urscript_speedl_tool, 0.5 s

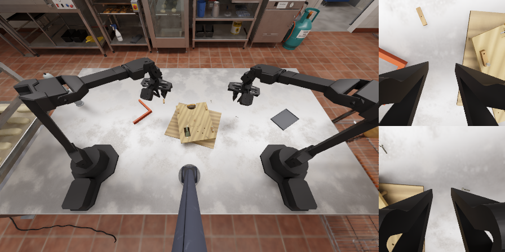R 261 537 476, -7 99 9, 98 9 -19, 21. L -153 522 488, 6 100 6, 95 -4 -29, 30. Head 0 60. Camera 1412, 0 87 50, 100 0 0

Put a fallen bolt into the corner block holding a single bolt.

speedl(in_tool([-0.012, 0.019, 0.019, -0.03, -0.02, 0.68]), a=5) # right
rq_move(208) # right
speedl(in_tool([-0.023, -0.121, -0.027, -0.03, 0.13, 0.59]), a=5) # left
rq_move(138) # left
set_head([0.00, 0.00])
